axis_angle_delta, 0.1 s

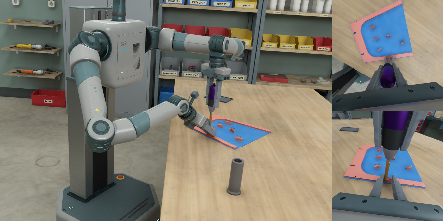R 550 46 27, 25 75 -61, 95 -31 0, 28. L 544 51 158, 0 0 -100, 95 -31 0, 34. Base. Camera 1167 -1331 632, -50 80 -33, 84 54 6

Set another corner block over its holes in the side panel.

right position: 0.0 0.0 -0.1; rotation: -0.87 0.20 0.45 0.2; gripper: 0.0
left position: 0.0 0.0 1.3; rotation: -0.67 -0.72 0.18 0.2; gripper: 0.0
base: 0.0 0.0 0.0
